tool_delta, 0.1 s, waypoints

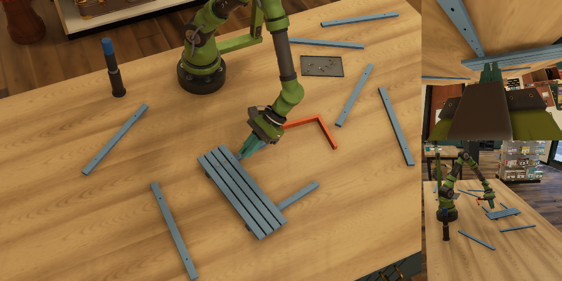R 98 1110 739, -55 75 -37, 57 0 -82, 6. Camera 1171, 0 82 57, 100 1 0

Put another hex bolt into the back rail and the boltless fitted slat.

R495504513500496501501
